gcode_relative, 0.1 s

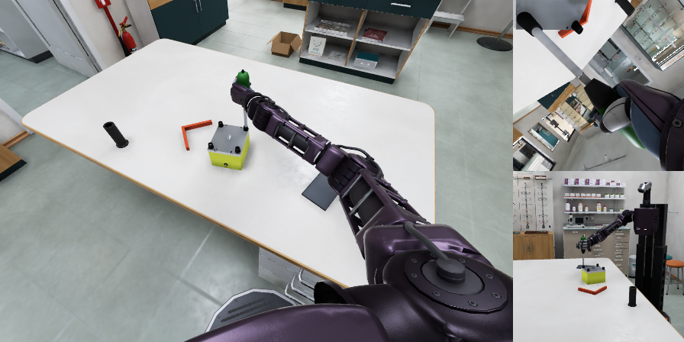R 730 -187 1004, 88 -48 -3, 48 87 -11, 0, tips 12 38 99, 17 35 102, 5 27 99, -10 38 102, -24 41 91. Base. Head -18 54. Camera 122 -25 1396, 56 -18 -81, -31 -95 0

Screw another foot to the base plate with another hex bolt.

G91 G1 X0.9 Y0.9 Z0.1
